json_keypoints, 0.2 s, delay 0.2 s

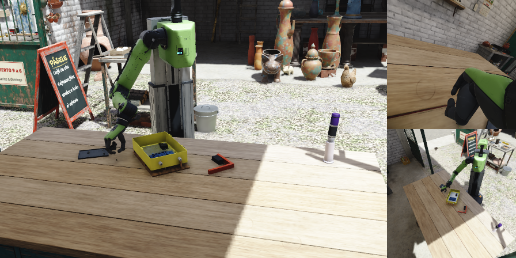R 500 -495 815, 26 -1 -97, 28 -96 8, 3, tips 18 34 106, 18 60 108, 6 43 74, -10 40 66. Base. Camera 2195 -795 1590, -86 35 -37, 39 92 -3
{"arm": {"points": [468.4, -493.8, 931.3, 496.3, -483.7, 814.4, 502.8, -505.5, 816.3], "thumb": [17.8, 33.7, 106.0], "index": [18.1, 59.9, 108.0], "middle": [6.2, 43.2, 73.9], "ring": [-9.8, 40.4, 65.8]}, "base": [0.0, 0.0, 0.000]}

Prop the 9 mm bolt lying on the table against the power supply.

{"arm": {"points": [426.2, -482.0, 909.6, 444.8, -469.5, 791.1, 448.8, -492.2, 791.6], "thumb": [17.1, 34.2, 105.4], "index": [18.5, 60.0, 108.1], "middle": [6.1, 43.3, 73.6], "ring": [-9.8, 40.5, 65.6]}}
